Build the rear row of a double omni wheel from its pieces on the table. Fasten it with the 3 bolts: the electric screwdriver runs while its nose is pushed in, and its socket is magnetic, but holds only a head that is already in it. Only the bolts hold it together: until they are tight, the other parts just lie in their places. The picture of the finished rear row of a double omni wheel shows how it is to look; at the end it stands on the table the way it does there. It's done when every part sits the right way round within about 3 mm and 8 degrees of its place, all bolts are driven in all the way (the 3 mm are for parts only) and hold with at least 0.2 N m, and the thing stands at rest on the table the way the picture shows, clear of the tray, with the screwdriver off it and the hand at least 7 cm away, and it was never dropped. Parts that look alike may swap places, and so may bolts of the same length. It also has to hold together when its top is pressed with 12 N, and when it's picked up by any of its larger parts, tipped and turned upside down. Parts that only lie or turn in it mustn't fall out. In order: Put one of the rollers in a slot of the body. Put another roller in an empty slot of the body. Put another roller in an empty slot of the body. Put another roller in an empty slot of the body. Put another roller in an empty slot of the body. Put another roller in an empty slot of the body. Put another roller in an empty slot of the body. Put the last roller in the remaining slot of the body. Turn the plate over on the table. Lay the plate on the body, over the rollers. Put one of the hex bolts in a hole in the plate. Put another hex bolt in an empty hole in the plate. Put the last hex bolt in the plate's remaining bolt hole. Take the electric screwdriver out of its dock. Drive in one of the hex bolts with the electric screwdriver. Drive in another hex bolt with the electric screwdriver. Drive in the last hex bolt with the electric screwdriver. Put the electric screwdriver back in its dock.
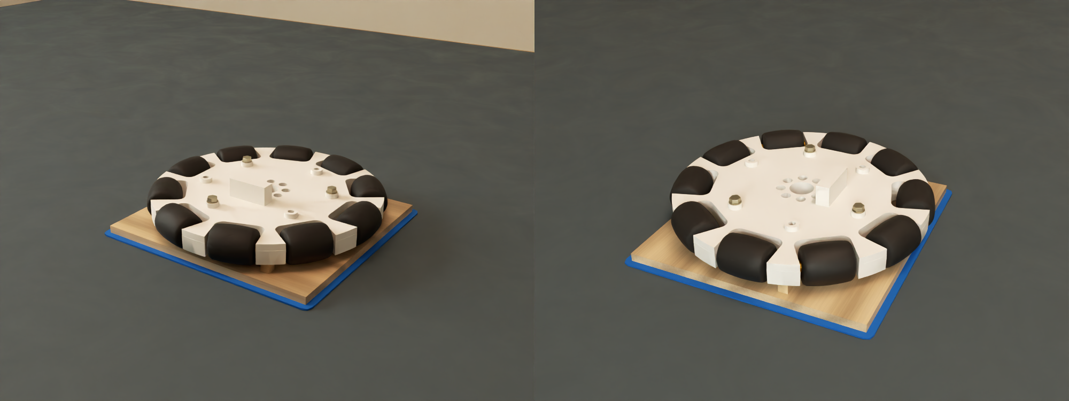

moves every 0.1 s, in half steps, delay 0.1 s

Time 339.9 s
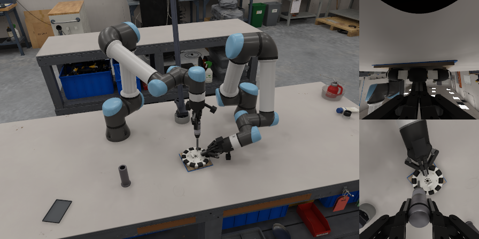C534 R522683517500600501468501405033 L530723507410543502498500400000

R497510501
hold
hold
hold
R500510500
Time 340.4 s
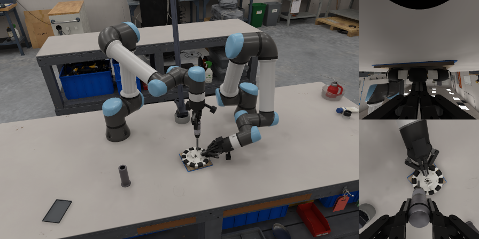C534 R522683517501600501468501405033 L530723507410544502498500400000

hold
R498510499
R497510501
hold
hold
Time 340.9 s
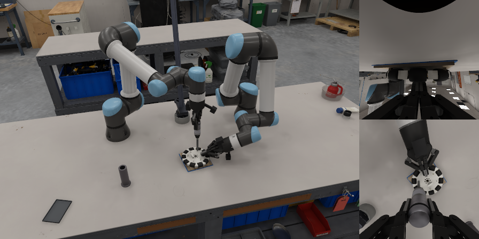C534 R522684517500600501468501405033 L530723507410543502498500400000

R498510499
hold
hold
R497510501
hold
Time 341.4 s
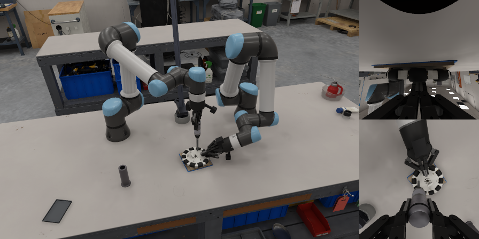C534 R522684517500600501468501405033 L530723507410543502498500400000

hold
R498512499
hold
R497510501
hold
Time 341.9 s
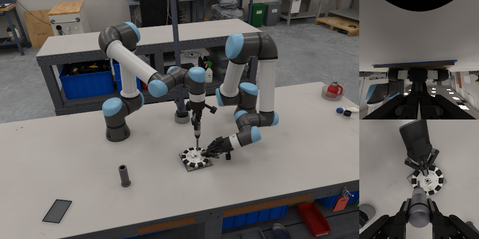C534 R522684517500600501468501405033 L530723507410544502498500400000

hold
R500510500
hold
hold
R497510501
